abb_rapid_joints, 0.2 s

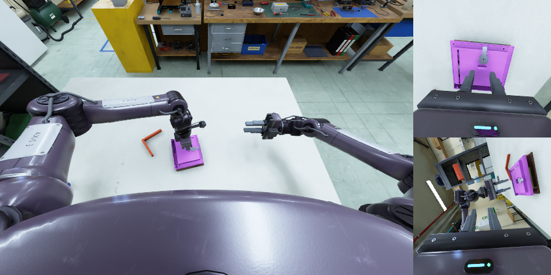R joints 40 65 -70 87 -23 68 -40, 454 -176 260, 0 100 0, -23 0 -97, 26. L joints 75 29 -100 93 -73 -14 -103, 442 98 115, 0 0 -100, -97 -24 0, 35. Torso joints 815. Base. Head 0 60. Camera 123 -2 749, 50 0 -87, 0 -100 0
T_ROB_R: MoveAbsJ [40.4,65.4,-70.0,87.0,-22.9,68.0,-39.7], vmax, fine, tool0;
T_ROB_R: g_MoveTo 25.6;
T_ROB_L: MoveAbsJ [75.0,28.9,-100.0,93.3,-73.3,-14.4,-102.7], vmax, fine, tool0;
T_ROB_L: g_MoveTo 34.6;
Set_torso [815.3];
Set_base [0.0,0.0,0.0];
Set_head [0.0,60.0];

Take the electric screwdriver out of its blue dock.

T_ROB_R: MoveAbsJ [40.4,65.4,-70.0,87.1,-22.9,67.9,-39.6], vmax, fine, tool0;
T_ROB_L: MoveAbsJ [74.6,32.9,-98.4,95.3,-69.1,-13.4,-106.1], vmax, fine, tool0;
Set_base [-0.1,0.0,0.0];
Set_head [0.0,60.1];
